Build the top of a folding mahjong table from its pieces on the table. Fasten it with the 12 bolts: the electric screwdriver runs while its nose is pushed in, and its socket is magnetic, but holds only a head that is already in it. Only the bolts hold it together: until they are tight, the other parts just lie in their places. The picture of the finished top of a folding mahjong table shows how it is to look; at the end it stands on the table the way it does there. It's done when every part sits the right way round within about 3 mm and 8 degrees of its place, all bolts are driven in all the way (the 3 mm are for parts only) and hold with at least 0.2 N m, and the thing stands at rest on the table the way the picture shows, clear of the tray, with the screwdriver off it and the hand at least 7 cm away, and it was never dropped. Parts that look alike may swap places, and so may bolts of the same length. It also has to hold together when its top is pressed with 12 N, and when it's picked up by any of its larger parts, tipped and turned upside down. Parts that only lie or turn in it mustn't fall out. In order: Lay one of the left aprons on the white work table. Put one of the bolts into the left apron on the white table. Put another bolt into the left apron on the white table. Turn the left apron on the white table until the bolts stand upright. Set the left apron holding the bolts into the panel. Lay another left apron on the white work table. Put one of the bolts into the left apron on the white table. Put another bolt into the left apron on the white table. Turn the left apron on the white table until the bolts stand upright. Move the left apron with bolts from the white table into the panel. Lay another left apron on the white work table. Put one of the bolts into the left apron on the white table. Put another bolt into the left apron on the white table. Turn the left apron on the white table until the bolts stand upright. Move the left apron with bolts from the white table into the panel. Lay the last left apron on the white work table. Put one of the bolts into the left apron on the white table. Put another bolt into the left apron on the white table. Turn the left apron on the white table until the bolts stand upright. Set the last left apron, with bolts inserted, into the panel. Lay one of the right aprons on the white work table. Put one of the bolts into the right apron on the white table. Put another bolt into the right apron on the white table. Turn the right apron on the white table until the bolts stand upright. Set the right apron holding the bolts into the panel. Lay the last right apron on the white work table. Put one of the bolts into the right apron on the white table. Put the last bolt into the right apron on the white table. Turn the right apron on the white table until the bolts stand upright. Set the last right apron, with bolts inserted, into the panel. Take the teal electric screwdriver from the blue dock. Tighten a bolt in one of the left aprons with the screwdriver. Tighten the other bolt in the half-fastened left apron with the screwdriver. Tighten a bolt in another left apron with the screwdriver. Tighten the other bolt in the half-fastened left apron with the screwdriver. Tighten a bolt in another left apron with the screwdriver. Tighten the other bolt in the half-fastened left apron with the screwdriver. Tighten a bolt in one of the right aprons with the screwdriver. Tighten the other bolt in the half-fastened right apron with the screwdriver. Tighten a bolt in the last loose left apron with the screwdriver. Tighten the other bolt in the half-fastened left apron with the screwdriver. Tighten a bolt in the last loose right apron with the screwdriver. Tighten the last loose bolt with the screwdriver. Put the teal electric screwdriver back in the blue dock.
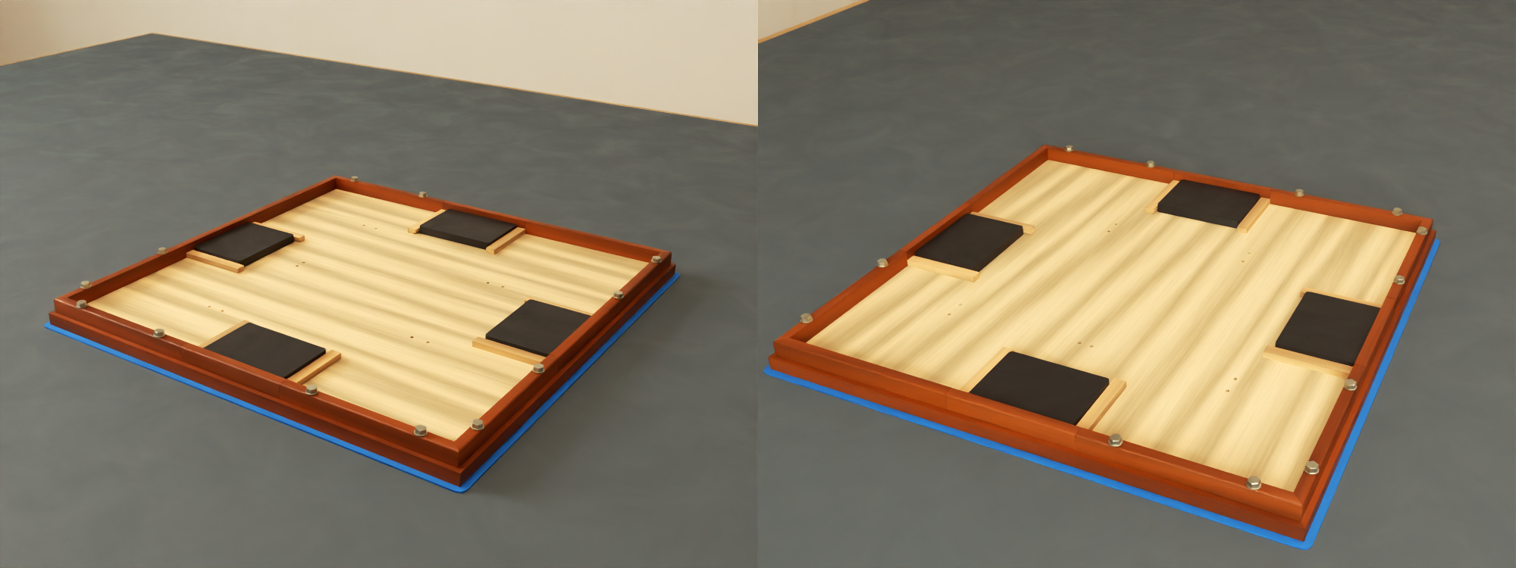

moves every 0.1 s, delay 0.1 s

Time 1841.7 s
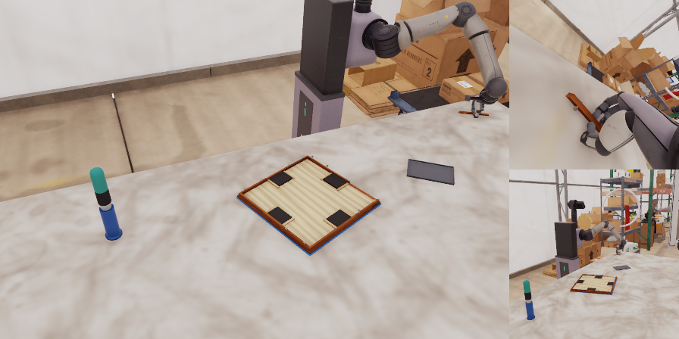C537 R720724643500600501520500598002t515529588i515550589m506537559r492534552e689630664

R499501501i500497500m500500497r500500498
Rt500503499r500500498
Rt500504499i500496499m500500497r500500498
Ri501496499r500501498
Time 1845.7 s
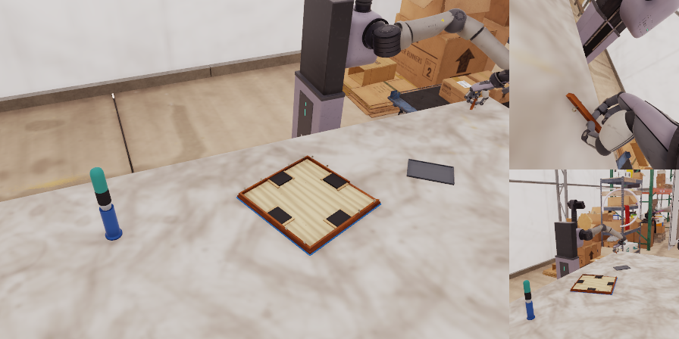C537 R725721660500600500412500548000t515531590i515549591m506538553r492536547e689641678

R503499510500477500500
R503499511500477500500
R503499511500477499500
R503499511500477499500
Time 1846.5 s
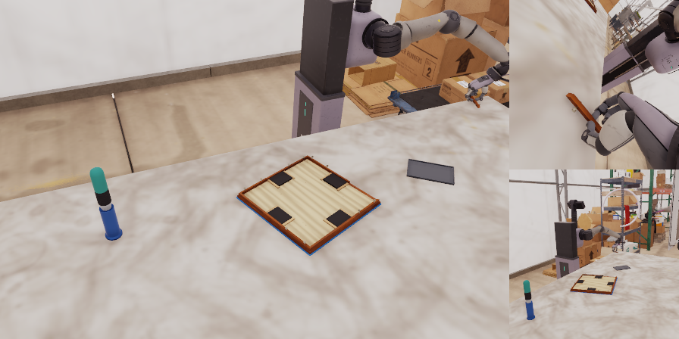C537 R727722667500600501400500497000t515531590i515549591m506538553r492536547e687645686

R499504502
R499503500
hold
hold
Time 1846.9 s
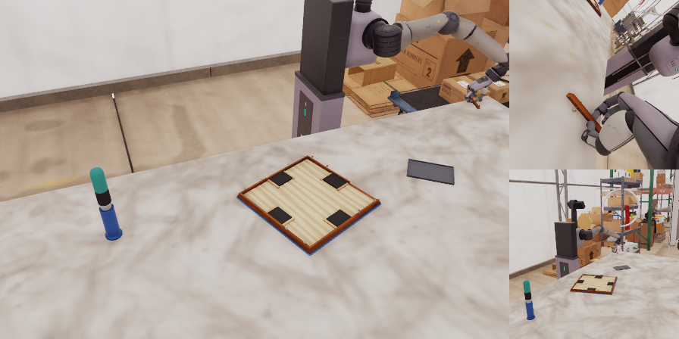C537 R727723667500600501400500494000t515531590i515549591m506538553r492536547e686646687

Rt500503499i501496498
Rt500501500i500499500
Rt500499500i500501500
Rt500498500i500503500
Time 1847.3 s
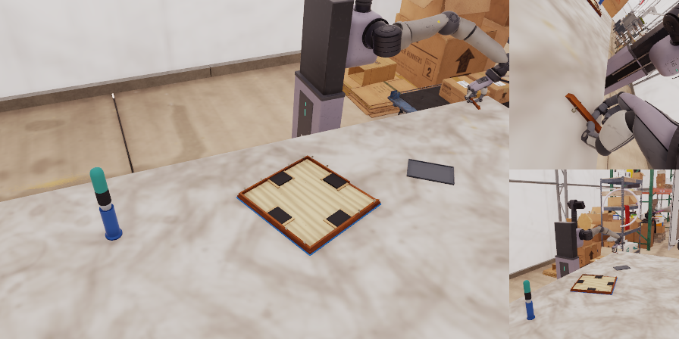C537 R727724667500600501400500494001t515530590i515550592m506538553r492536547e686646687

hold
hold
Rt500499500m500499502r500499502
Rt500498500m500499505r500499504
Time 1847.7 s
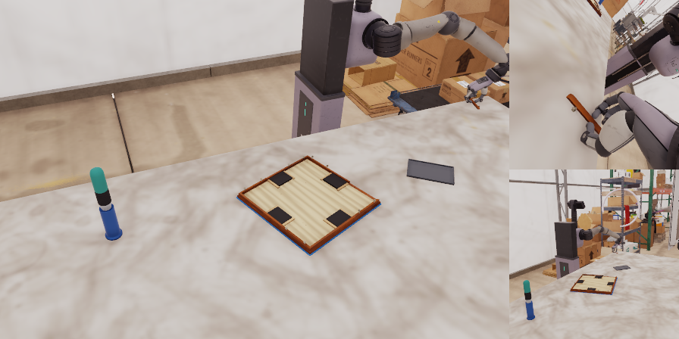C537 R727724667500600501400500494004t515528590i515552591m506538553r492536547e686646687

Rt500495500i499504500m500499506r500499504
Rm500500505r500499505
Rm500500504r500499504
Rr500499504
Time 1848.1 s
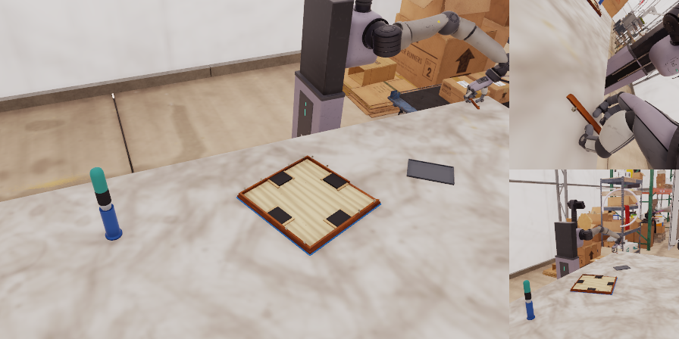C537 R727723667500600501400500494010t515524590i514556591m506537560r492534553e686646687

R499498501m500500502
R499494501
R499490505
R498488513
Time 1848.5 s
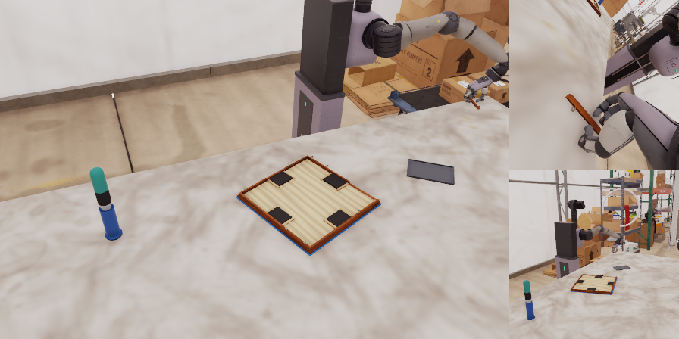C537 R727723667500600501400500494010t515524590i514556591m506537562r492534555e686646687

R498490523
R497494531
R498497533
R498498531
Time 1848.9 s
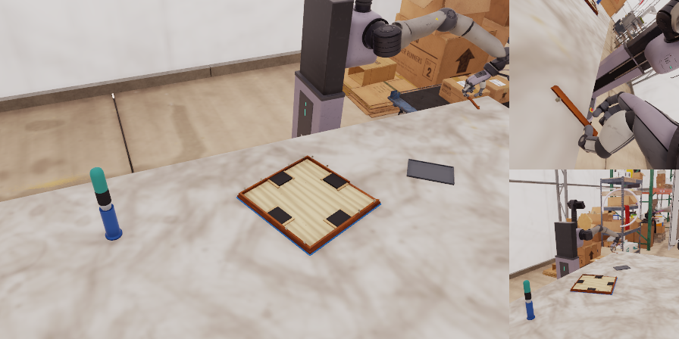C537 R726720676500600501400500494010t515524590i514556591m506537562r492534555e684644691

R498499524
R498499517
R498499510
hold
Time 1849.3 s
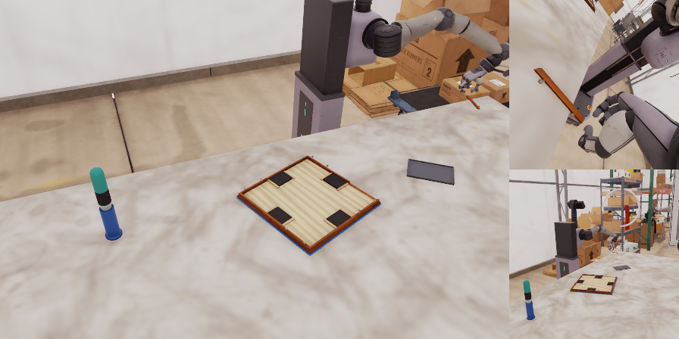C537 R726720683500600501400500494010t515524590i514556591m506537562r492534555e683645693

hold
R499499501
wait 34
R499500498
R499503494500501500500
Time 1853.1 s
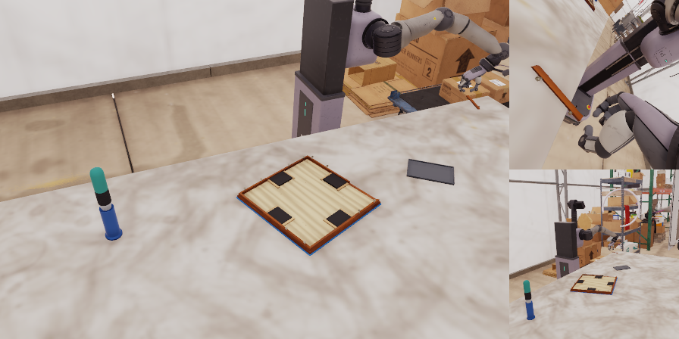C537 R726720684500600501400500494010t515524590i514556591m506537562r492534555e683645693

R499507490
R500511489500502500500
R500513491
R499511495
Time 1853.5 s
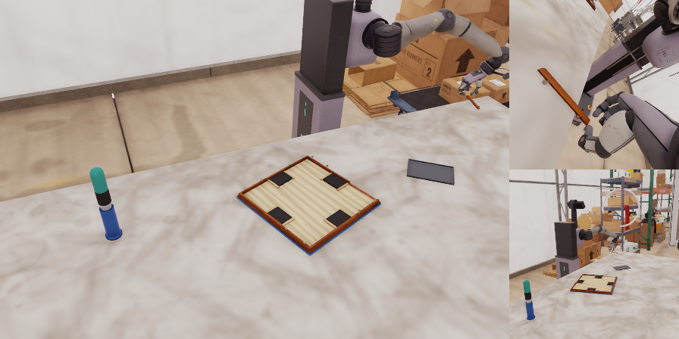C537 R726723680500600501400500496010t515524590i514556591m506537562r492534555e684647691

R498508498
R499505500
hold
hold
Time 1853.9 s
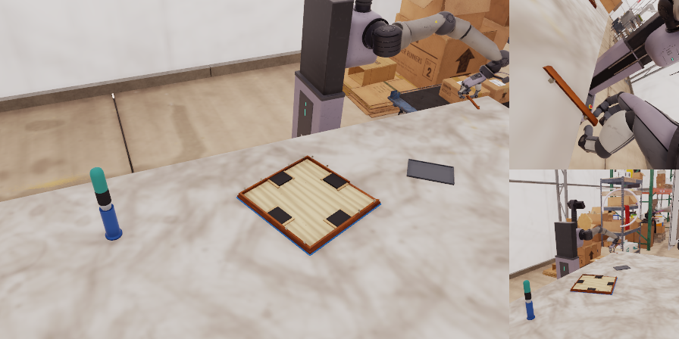C537 R726726680500600501400500496010t515524590i514556591m506537562r492534555e684648691

hold
Rt499502500i500498500
Rt500502500
Rt500505498i501495498m500500499r500500499
Rt501508497i501493497m500500497r500500497
Rt501509496i502492496
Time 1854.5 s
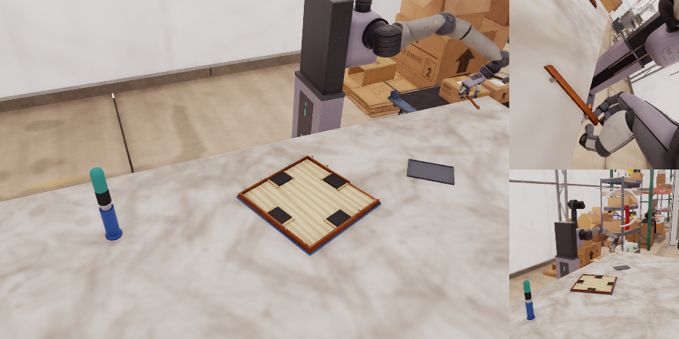C537 R726726680500600501400500496003t515528589i515551590m506537561r492534554e684649691

Rt501507498i501494498m500500497r500500498
Rm500500497r500500498
Rt500504499i500496499r500500498
Rt500504499i500496499m500500497r500500498
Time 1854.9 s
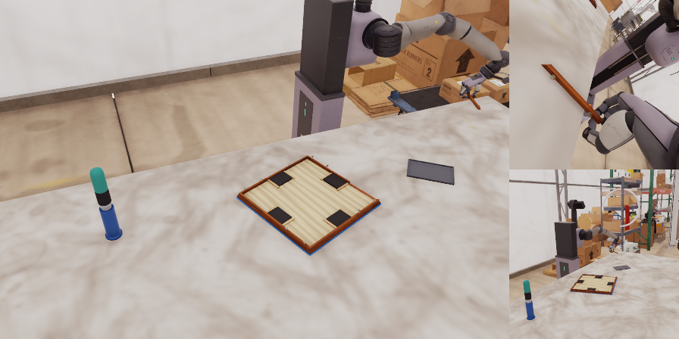C537 R726726680500600501400500496000t516535587i516546588m506537557r492534552e684648691

Rt500504499r500500498
Rt500505498i500496499m500500498r500500498
Ri501495499m500500498r500501498
Rt501506498m500501498
Ri501495498r500501499
